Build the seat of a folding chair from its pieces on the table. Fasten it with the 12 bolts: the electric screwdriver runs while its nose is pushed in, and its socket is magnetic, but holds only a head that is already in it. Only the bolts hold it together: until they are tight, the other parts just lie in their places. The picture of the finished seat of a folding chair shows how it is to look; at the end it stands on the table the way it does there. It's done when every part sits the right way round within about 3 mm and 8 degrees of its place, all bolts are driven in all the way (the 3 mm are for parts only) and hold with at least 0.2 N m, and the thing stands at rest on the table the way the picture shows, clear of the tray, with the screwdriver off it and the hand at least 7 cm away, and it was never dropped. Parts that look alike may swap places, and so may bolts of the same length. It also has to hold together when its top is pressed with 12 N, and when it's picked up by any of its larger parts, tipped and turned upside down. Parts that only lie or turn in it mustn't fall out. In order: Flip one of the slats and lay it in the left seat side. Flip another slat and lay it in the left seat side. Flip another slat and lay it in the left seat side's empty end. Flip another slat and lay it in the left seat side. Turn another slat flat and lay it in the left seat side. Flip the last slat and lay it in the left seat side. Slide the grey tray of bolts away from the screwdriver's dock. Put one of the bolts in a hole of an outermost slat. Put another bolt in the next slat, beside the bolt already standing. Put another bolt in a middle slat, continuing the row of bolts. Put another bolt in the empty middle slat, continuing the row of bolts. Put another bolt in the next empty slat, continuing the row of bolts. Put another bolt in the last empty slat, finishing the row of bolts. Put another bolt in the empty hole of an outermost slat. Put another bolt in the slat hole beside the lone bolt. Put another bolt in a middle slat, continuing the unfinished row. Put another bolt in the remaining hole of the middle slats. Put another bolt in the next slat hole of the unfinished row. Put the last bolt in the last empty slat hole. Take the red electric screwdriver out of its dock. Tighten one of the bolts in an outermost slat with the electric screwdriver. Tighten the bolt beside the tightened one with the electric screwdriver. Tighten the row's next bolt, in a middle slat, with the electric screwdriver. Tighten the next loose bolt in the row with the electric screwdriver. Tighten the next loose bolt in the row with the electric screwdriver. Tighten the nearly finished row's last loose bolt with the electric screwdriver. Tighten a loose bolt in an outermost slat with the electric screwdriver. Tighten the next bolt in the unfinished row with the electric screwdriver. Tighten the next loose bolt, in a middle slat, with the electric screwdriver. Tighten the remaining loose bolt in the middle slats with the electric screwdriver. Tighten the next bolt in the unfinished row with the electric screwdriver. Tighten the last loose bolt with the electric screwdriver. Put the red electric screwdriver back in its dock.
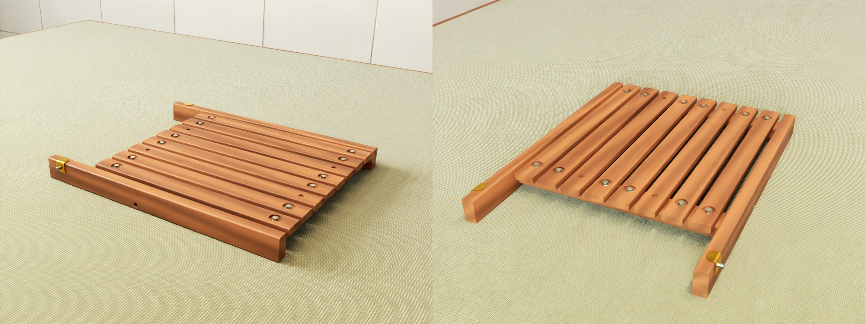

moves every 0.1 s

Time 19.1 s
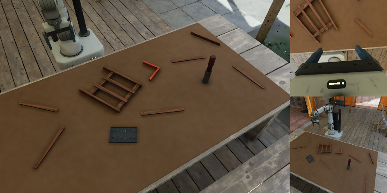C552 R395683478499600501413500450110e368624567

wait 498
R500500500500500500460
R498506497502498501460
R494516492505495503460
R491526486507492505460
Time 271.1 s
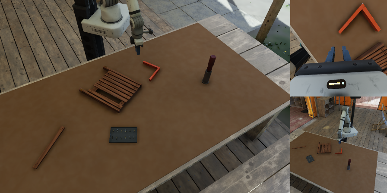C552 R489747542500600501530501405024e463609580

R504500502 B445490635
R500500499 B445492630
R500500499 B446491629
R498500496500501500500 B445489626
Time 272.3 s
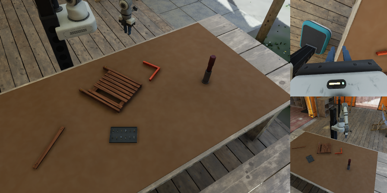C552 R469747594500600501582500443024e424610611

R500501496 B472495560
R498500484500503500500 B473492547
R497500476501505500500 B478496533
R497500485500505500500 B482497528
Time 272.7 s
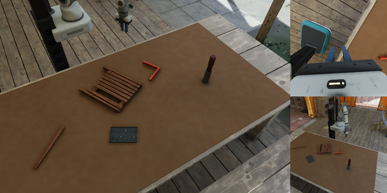C552 R463747598499600500586500449024e415610613

R497500484500504500500 B486495520
R497500482500503500500 B491496516
R498500489499503500500 B496496510
R499501490500503500500 B499496503
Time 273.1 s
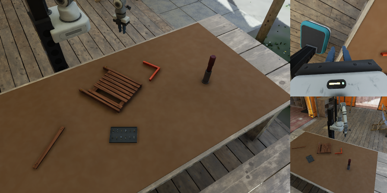C552 R459747593500600500585500448024e411611610

R498500488500503500500 B500495497
R497500488500503500500 B501496490
R497499488500503500500 B501496481
R497500485500504500500 B500496470
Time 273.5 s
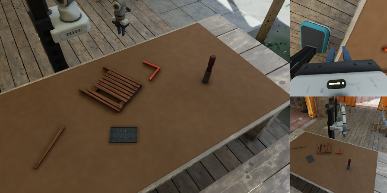C552 R458747588500600500583500444024e411611607

R495500483500504500500 B500495460
R494500483500504500500 B500495452
R494500483500504500500 B501495445
R494500487500504500500 B500495440
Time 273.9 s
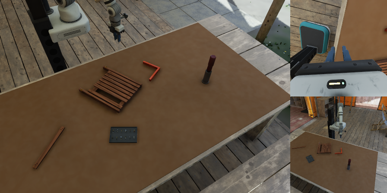C552 R451747569500600501572500430024e408611598

R493500488500504500500 B501494432
R494500488500504501500 B501494423
R494500487500504501500 B501494416
R492500489499503500500 B500494411
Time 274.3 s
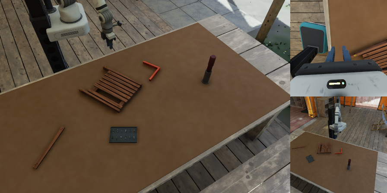C552 R439747550499600501555501417024e402611587

R492500489499503500500 B501493405
R494501490500502500500 B500493400
R493500492500502500500 B500493394
R490498493500503500500 B501491389
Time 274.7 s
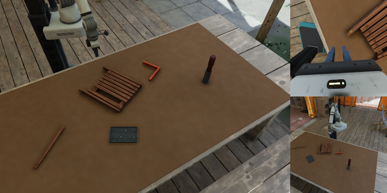C552 R417746530500600500533500405024e392612576

R494500492500503500500 B503489389
B499494394
R495497504 B500492388
R499500499 B503488392
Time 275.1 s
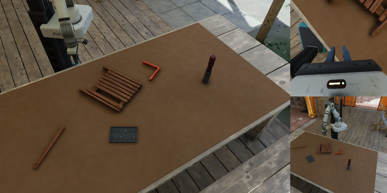C552 R390746512500600500504500400024e379612565

R506505494 B501493398
R501497508499499500500 B501494392
R501497504 B505489396
R505506493 B503493402
